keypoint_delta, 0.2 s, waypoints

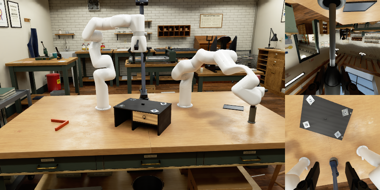R -25 176 1495, -1 100 -2, -99 0 16, 60. L 704 347 1350, 48 0 88, -88 0 48, 35. Camera 585, 0 27 96, 100 1 0

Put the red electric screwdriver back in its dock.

R500500500500500500500500500 L500519501531500483469500517
